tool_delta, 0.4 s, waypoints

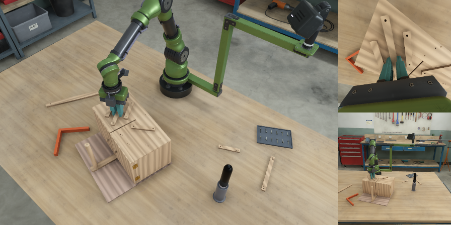R -201 803 696, 0 100 0, 98 0 -21, 14. Camera 1745, 0 76 65, 100 0 0

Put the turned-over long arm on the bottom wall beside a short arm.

R500502502499500501515
